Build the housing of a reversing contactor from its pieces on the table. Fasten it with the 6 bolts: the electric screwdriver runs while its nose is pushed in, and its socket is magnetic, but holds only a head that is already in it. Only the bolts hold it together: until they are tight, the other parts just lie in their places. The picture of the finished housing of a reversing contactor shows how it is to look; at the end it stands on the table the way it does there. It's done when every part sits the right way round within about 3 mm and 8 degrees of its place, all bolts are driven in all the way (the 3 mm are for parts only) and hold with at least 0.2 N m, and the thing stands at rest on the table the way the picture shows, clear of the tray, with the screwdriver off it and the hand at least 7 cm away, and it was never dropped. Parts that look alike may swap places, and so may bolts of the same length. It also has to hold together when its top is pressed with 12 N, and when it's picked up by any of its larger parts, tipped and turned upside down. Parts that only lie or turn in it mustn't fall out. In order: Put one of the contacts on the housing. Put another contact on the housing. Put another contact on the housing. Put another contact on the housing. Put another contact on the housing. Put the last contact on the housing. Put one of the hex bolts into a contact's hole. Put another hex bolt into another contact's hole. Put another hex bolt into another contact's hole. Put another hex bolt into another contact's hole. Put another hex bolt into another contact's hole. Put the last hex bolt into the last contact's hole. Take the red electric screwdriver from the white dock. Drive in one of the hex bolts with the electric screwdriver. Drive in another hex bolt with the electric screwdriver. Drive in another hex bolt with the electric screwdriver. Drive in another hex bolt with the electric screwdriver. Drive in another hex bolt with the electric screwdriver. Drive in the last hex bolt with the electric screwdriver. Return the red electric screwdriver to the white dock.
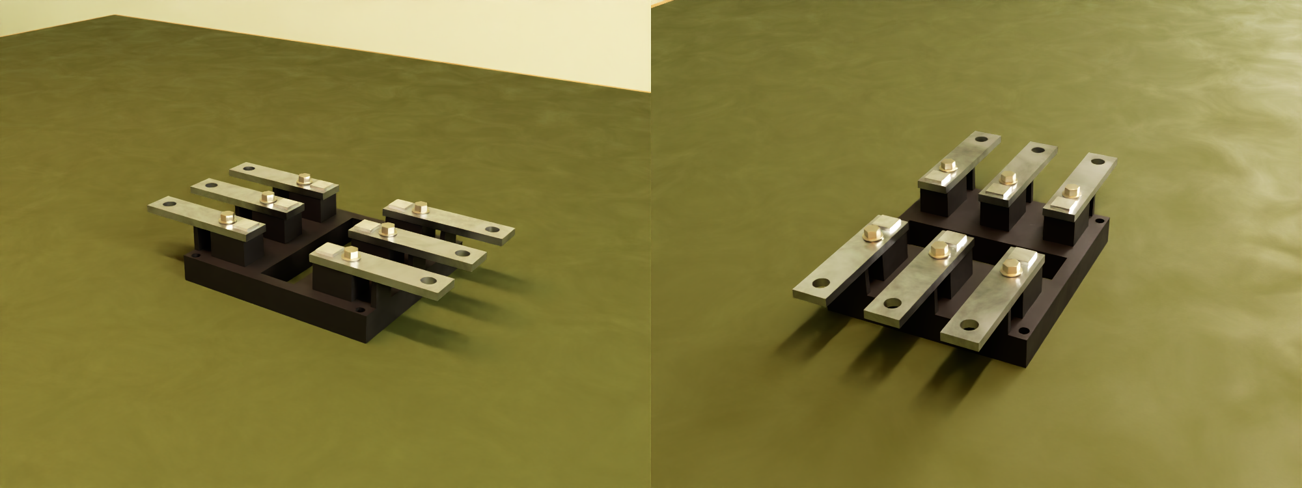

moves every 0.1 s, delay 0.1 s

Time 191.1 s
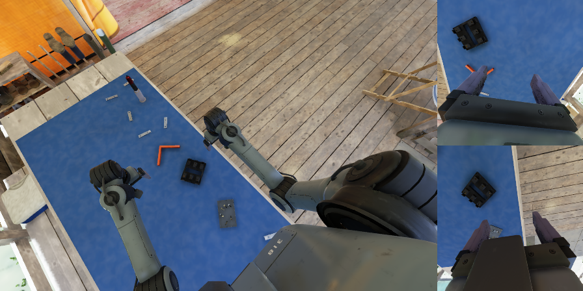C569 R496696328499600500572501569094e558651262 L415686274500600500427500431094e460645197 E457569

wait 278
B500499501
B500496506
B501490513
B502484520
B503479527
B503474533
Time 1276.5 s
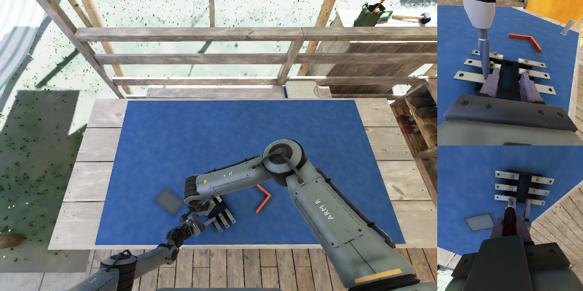C569 R482712261500600501576500435027e541601277 L490751251579536550554499416045e424649210 E500568

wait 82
R501498500
R502494502
R506491505
R514491509
R519495511
R516501510
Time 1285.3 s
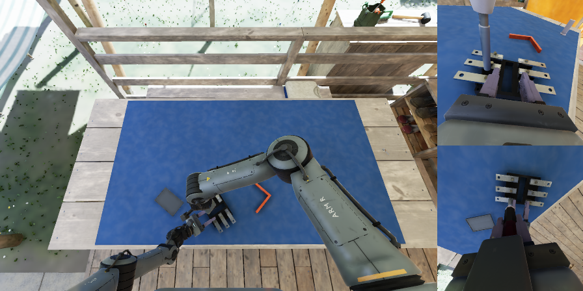C569 R485709263500600501576501435027e544599279 L490751251579536550554499416045e424649210 E500568

R511505506
R505505503
R501504501
R500502500
hold
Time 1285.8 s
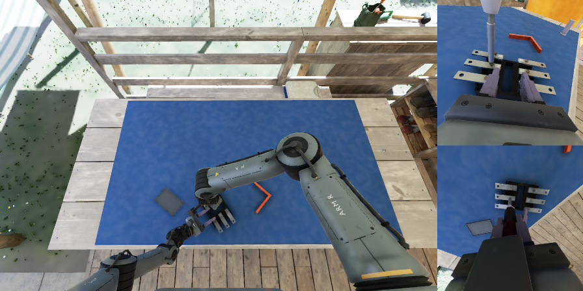C569 R490711266500600501576500435027e549598280 L490751251579536550554499416045e424649209 E500568

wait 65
R500500500
R501500500
R501500501
R501500502
R501500501
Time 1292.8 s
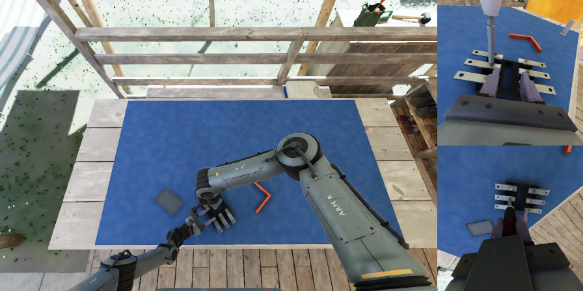C569 R491711267500600501576500435027e549599280 L490751251579536550554499416045e424649209 E500568

hold
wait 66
R501500499
hold
hold
hold
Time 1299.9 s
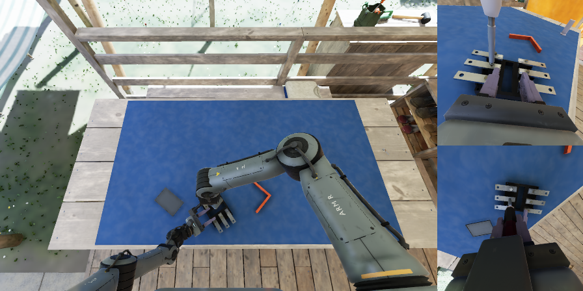C569 R491712267500600501576500435027e549599280 L490751251579536550554499416045e424649209 E500568

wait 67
R499499499
hold
R499499500
hold
hold
hold
hold
hold
hold
hold
hold
hold
hold
hold
hold
hold
hold
hold
hold
hold
hold
hold
hold
hold
hold
hold
hold
hold
hold
hold
hold
hold
hold
hold
hold
hold
hold
hold
hold
hold
hold
hold
hold
hold
hold
hold
hold
hold
hold
hold
hold
hold
hold
hold
hold
hold
hold
hold
hold
hold
hold
hold
hold
hold
hold
hold
hold
hold
hold
R500501499
R500504499
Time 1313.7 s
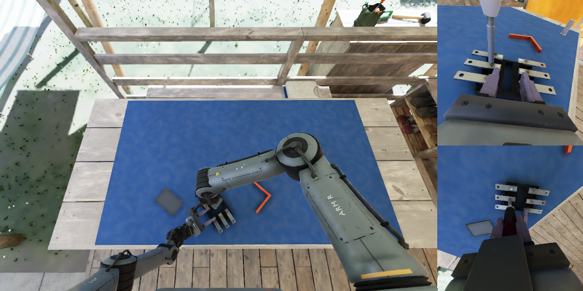C569 R491712267500600501576500435027e549599280 L490751251579536550554499416045e424649209 E500568

R500506500
R501507500
hold
R501504500
R501504500
